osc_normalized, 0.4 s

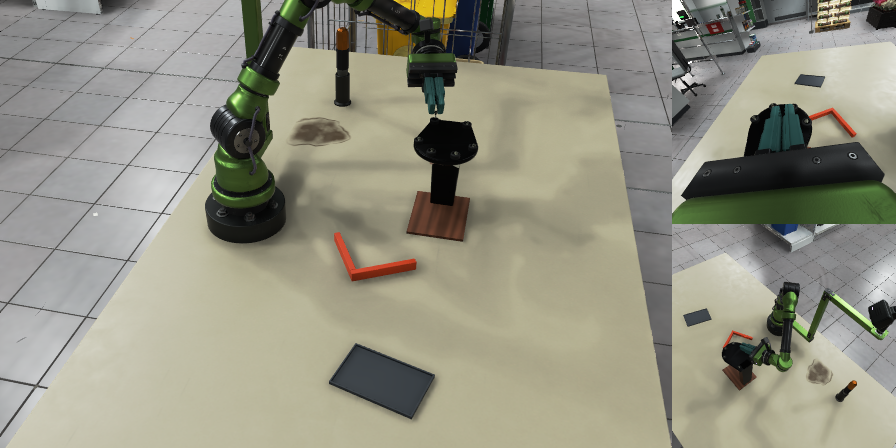R 375 108 262, 23 -92 -31, -97 -25 0, 6. Camera 465 -1109 898, -19 77 -61, 97 23 -1

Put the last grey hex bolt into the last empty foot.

[-0.032, 0.289, -0.125, -0.170, -0.062, 0.205, 0.93]
